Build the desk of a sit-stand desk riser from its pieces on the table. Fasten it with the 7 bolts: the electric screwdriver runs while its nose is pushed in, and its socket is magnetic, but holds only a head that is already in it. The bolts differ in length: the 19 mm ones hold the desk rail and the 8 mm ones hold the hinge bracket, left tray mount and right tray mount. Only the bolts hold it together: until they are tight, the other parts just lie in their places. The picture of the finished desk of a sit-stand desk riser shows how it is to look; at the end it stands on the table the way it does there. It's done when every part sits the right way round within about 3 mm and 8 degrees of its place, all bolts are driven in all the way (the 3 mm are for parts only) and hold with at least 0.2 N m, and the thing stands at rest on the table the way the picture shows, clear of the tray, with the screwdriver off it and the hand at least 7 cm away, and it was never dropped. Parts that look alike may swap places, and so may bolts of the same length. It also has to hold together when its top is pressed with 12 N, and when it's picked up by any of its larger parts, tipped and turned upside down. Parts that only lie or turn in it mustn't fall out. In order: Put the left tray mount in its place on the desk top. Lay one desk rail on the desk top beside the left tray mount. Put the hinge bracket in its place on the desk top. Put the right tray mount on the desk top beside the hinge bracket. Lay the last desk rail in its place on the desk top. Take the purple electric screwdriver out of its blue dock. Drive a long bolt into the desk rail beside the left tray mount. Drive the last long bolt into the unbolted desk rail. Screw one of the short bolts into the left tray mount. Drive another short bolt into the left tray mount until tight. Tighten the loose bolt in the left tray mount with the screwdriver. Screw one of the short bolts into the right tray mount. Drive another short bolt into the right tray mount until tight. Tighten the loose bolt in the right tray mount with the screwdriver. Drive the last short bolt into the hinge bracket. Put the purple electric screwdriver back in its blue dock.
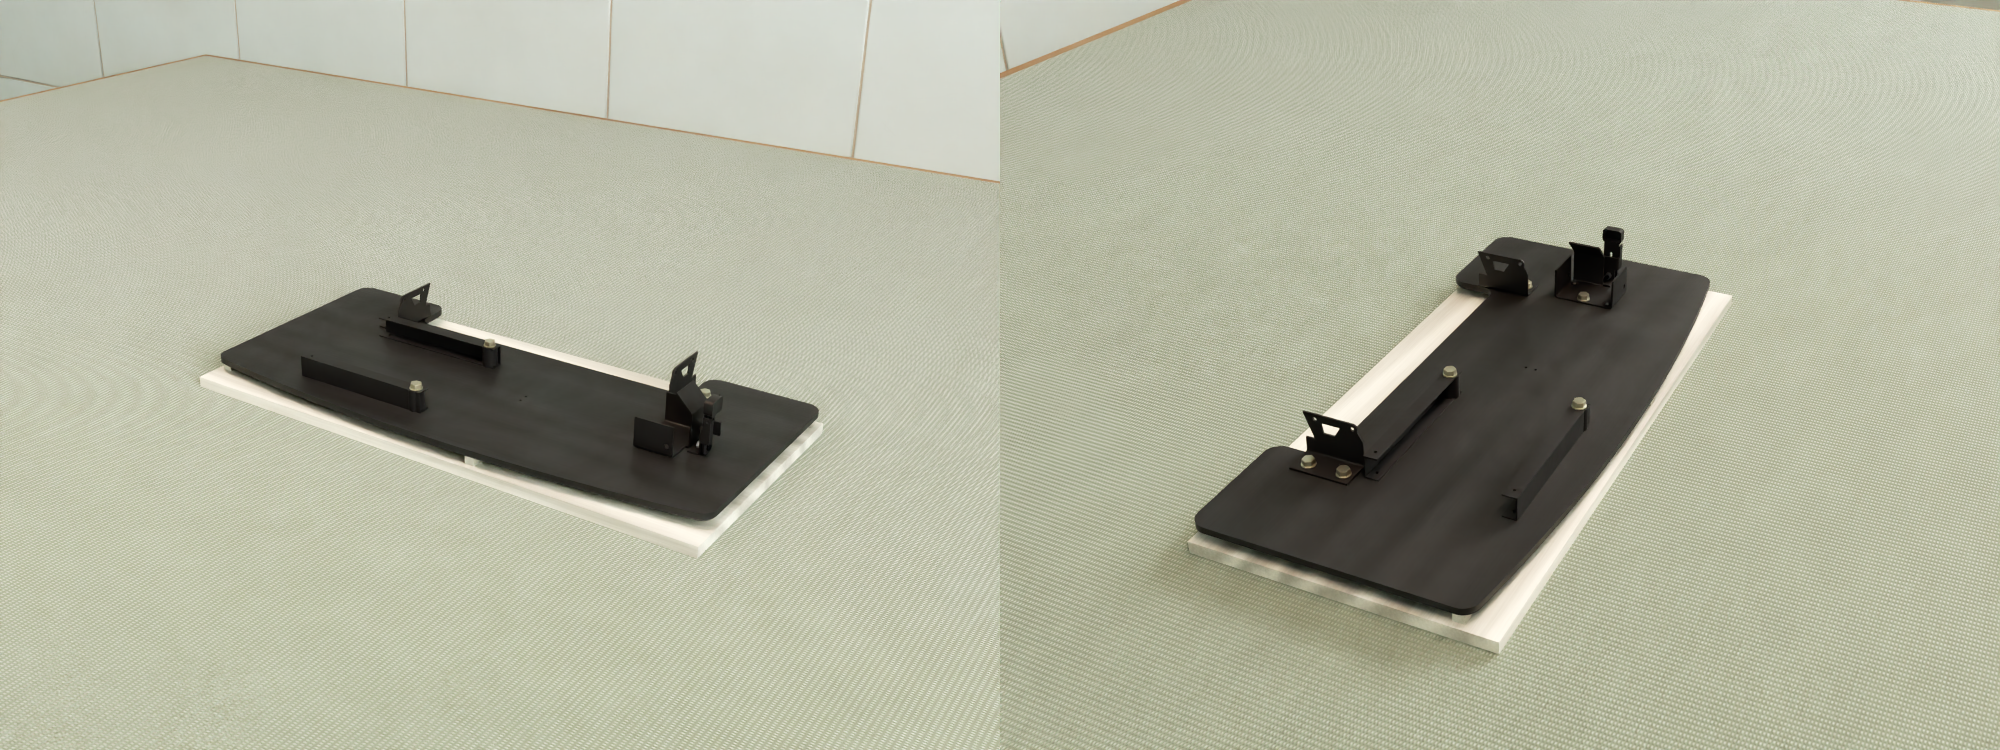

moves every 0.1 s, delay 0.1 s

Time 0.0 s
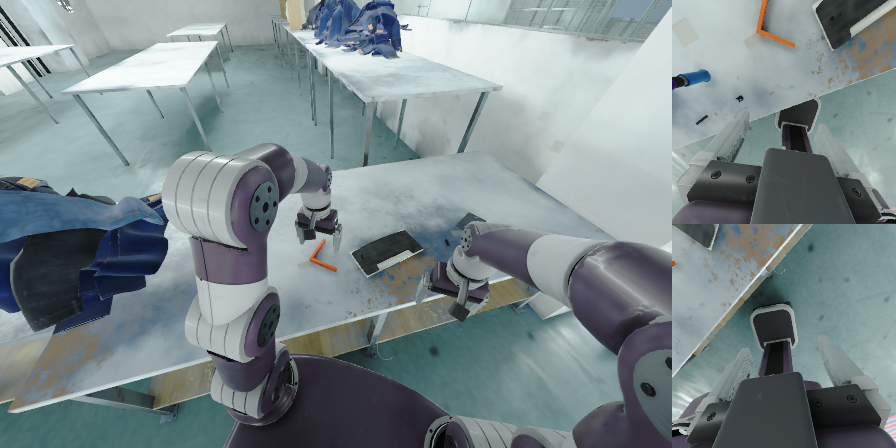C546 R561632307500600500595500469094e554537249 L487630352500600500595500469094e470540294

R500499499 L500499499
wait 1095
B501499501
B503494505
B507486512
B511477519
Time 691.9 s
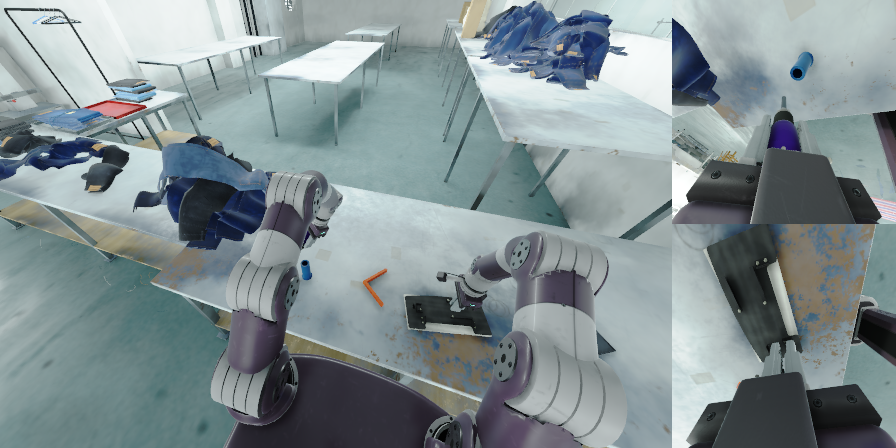C546 R600689331500600500480500402009e582574296 L469663383457590502553527420037e480568329

hold
hold
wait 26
L500498499500499499500
L499499500501497498500
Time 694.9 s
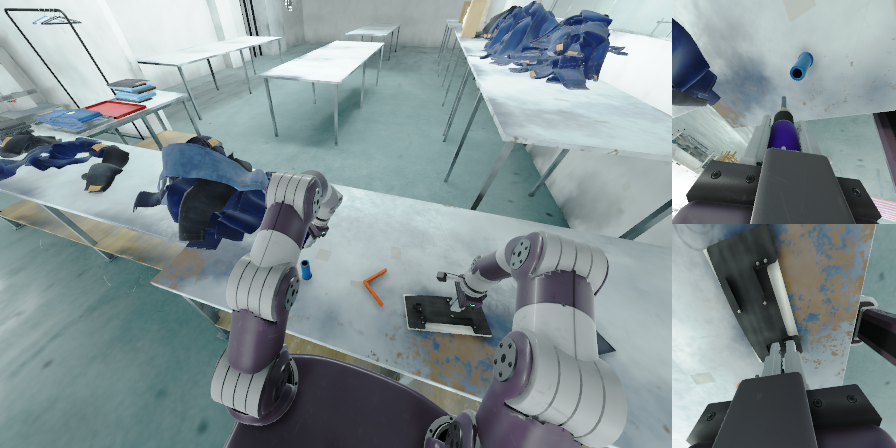C546 R600689331500600500480500402009e582574296 L469663383457590502553527420037e479568329

L498500500503495496500
L498500501504491494500
L497500502505488492500
L497500503505487491500
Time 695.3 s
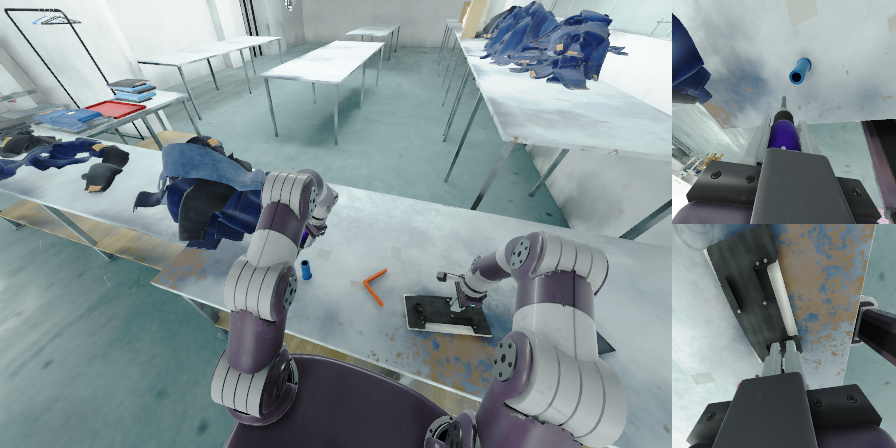C546 R600689331500600500480500402009e582574296 L468664384465594502565526429037e476567329

L496501503505487491500
L497501503504486490500
L497501503504485490500
L497500503503486490500
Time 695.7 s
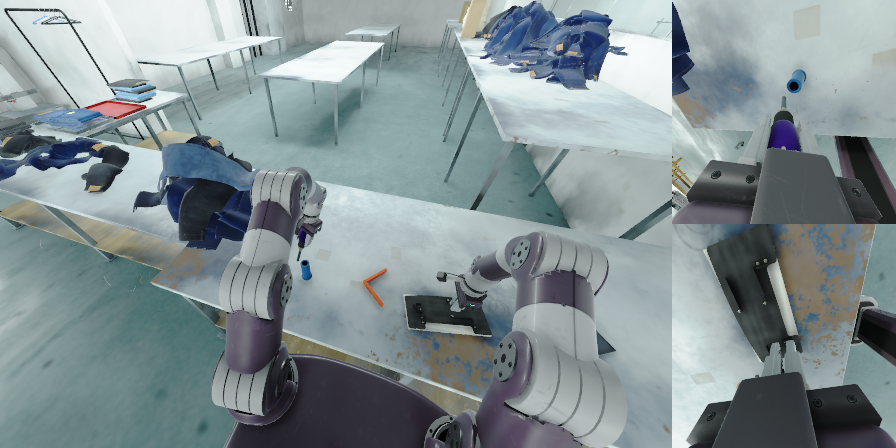C546 R600689331500600500480500402009e582574296 L467665386479598502582519445037e472567330

L497500503503486490500
L497500503502485490500
L496501503502485491500
L497504502501487491500
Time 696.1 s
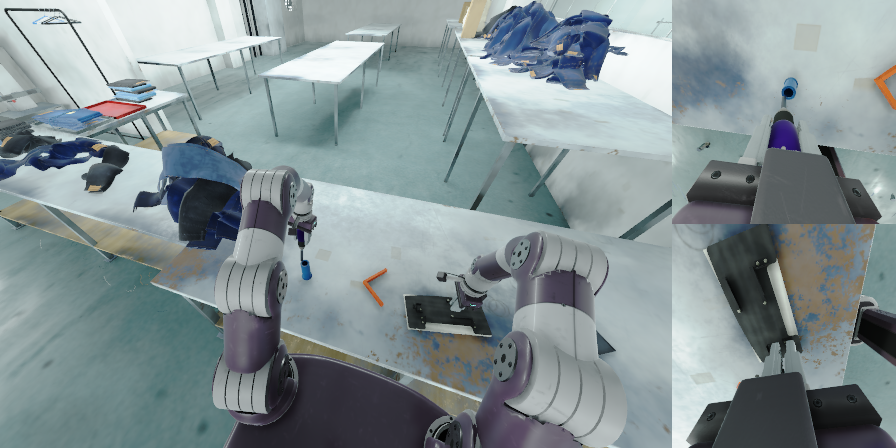C546 R600689331500600500480500402009e582574296 L466666388493600502593508465036e467567330

L498505501501489493500
L499507501501492495500
L499507500
L499504499500499499500
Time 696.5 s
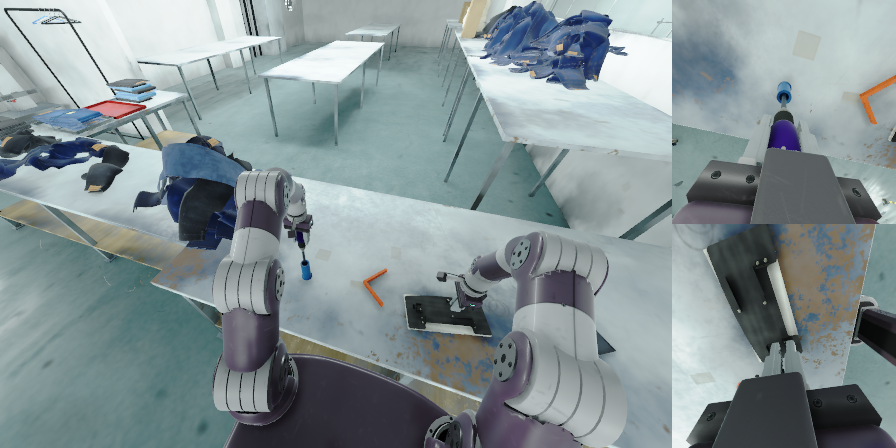C546 R600689331500600500480500402009e582574296 L465670388500600502597500476037e464569332

hold
L500498498
hold
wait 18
L500503498
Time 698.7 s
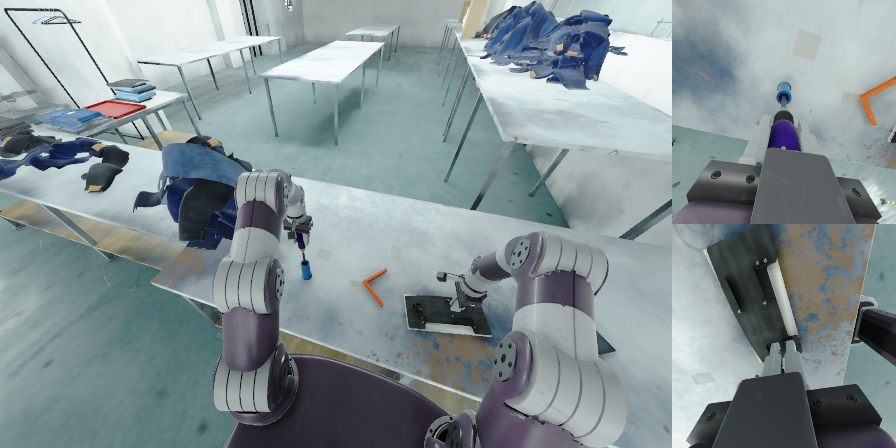C546 R600689331500600500480500402009e582574296 L465671388501600502597500476037e464570332

L500509498
L500518498499500500500
L500526499
L500531499
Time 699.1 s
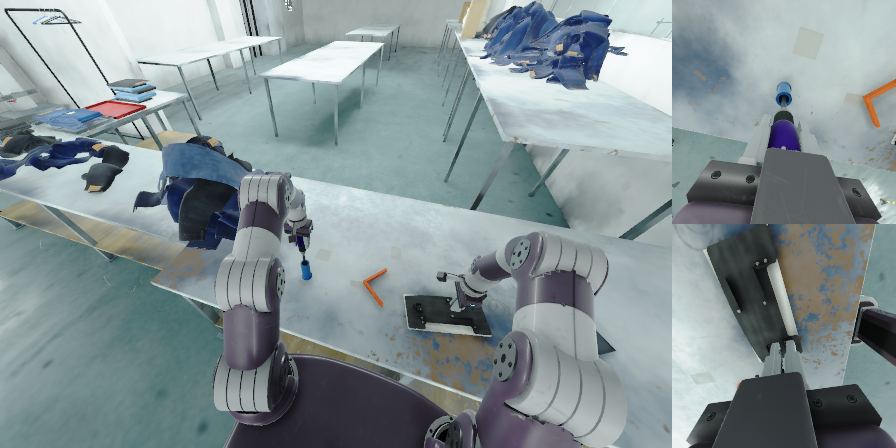C546 R600689331500600500480500402009e582574296 L465679388501600501597500476037e464575335

L500531499
L500528498
L500523498
L500516499
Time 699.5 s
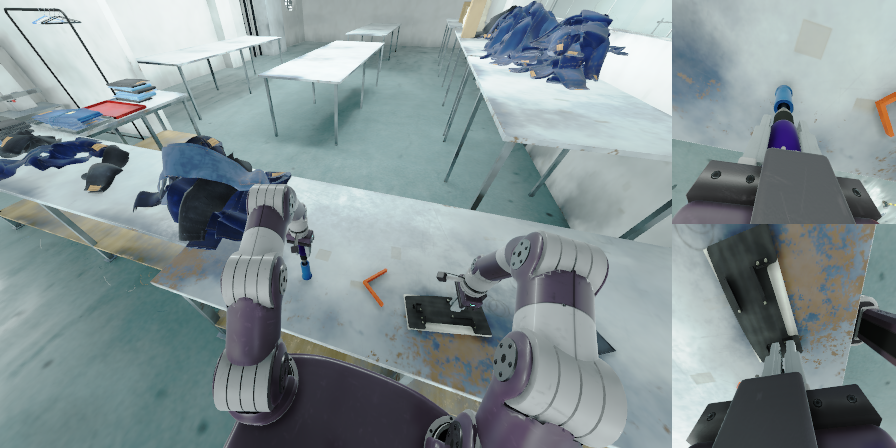C546 R600689331500600500480500402009e582574296 L465691388501600501597500476037e464583339

L500510499
L500506499
L500505499
L500504498
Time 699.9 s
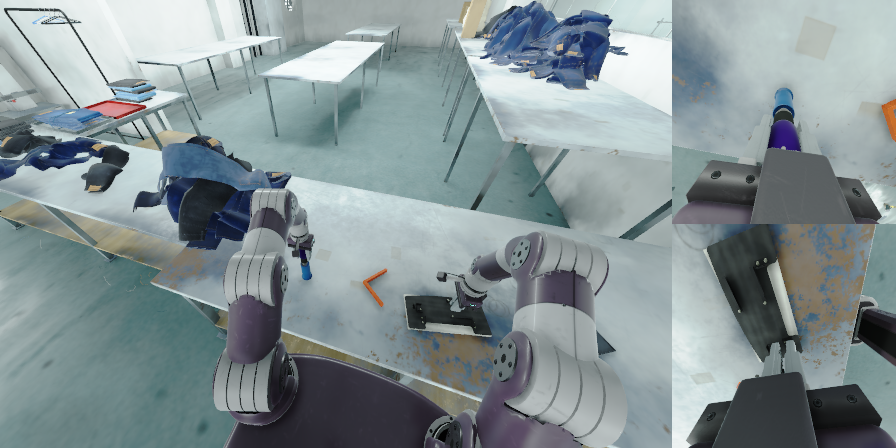C546 R600689331500600500480500402009e582574296 L465696388501600501597500476037e464586341

hold
hold
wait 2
L500500499501500500523
hold
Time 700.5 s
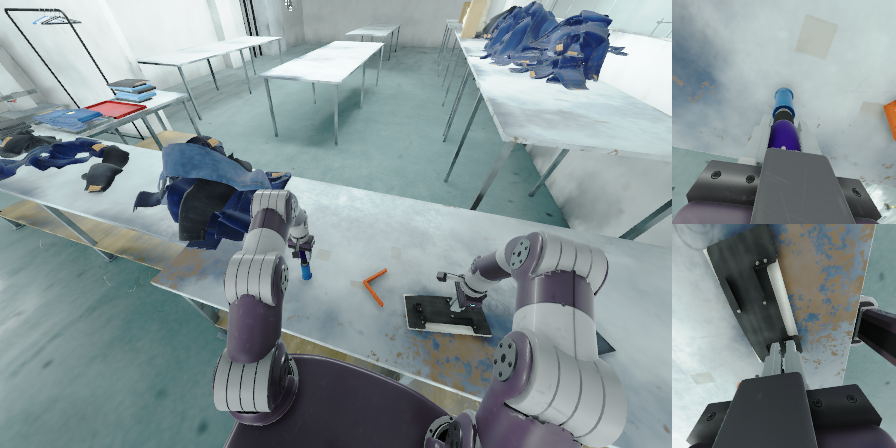C546 R600689331500600500480500402009e582574296 L465696388500600501597500476039e464586341

L500499499500500500500
hold
hold
L500495499
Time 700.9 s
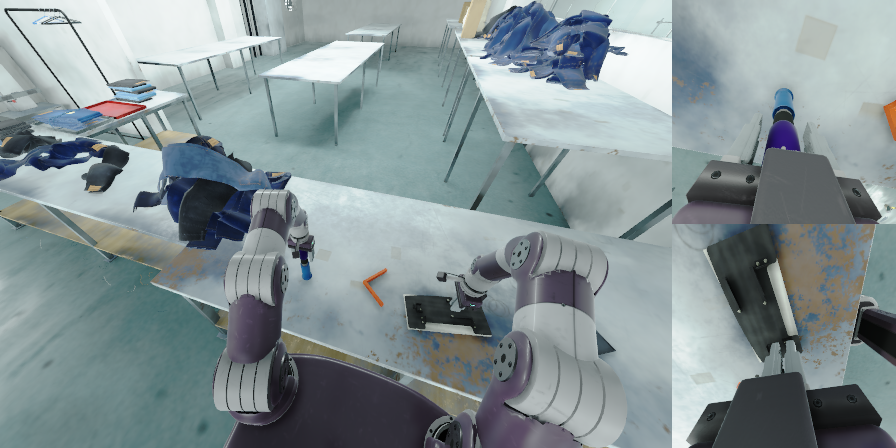C546 R600689331500600500480500402009e582574296 L465696388500600502597500476060e464586341

L500488499
L500477498
L500467498
L500463498
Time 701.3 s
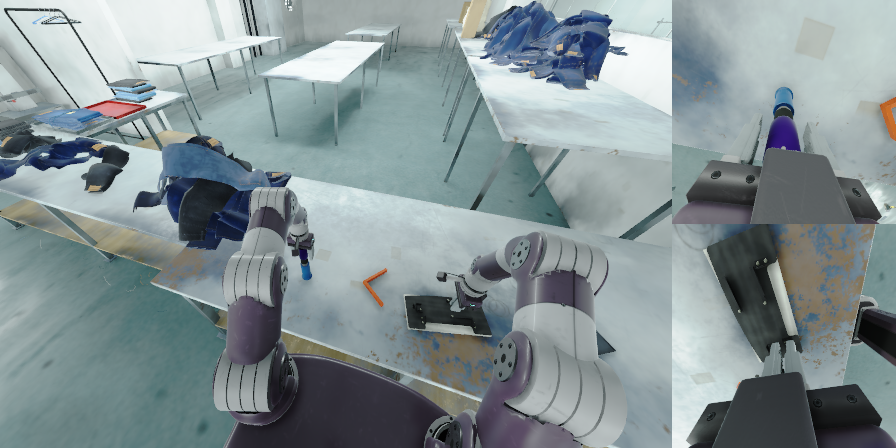C546 R600689331500600500480500402009e582574296 L465690388500600502597500476060e464580338

L500464499
L500470499
L500479500
L500488499
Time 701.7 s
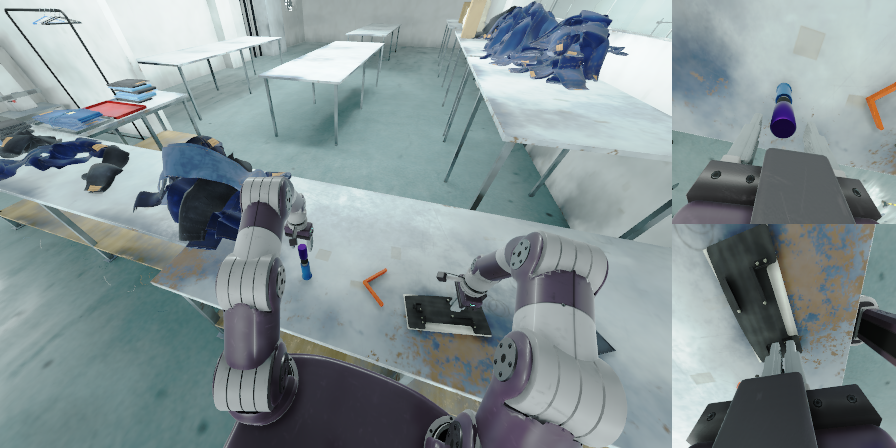C546 R600689331500600500480500402009e582574296 L465676388500600502597500476060e464572334

hold
hold
hold
hold
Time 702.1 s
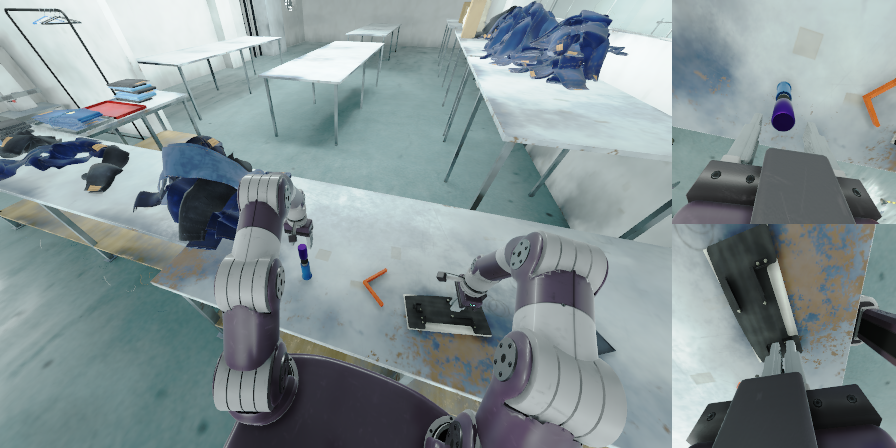C546 R600689331500600500480500402009e582574296 L465674388500600502597500476060e464572334

hold
hold
hold
hold
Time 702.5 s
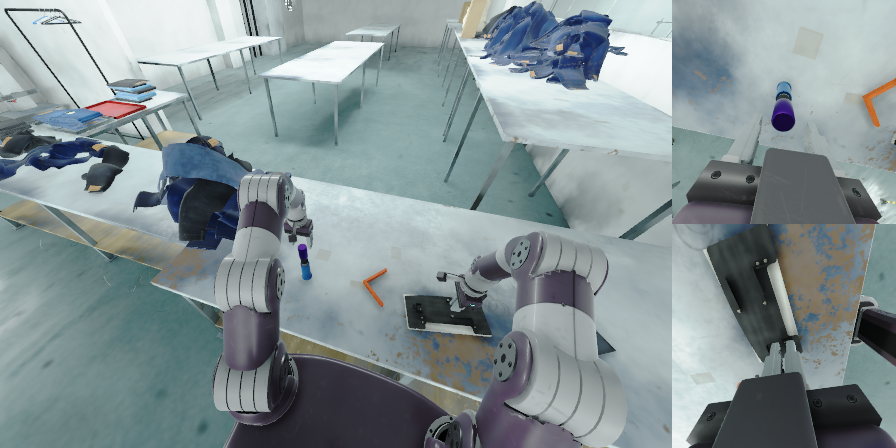C546 R600689331500600500480500402009e582574296 L465674388500600502597500476060e464572334

hold
hold
hold
hold
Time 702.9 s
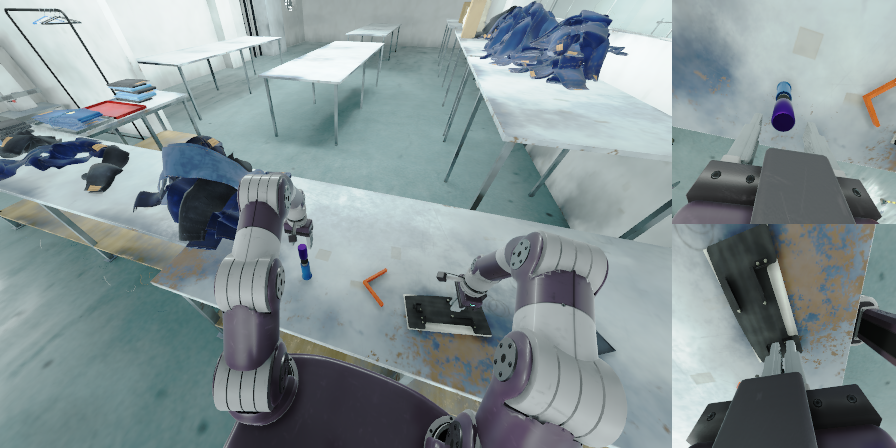C546 R600689331500600500480500402009e582574296 L465674388500600502597500476060e464572334

done
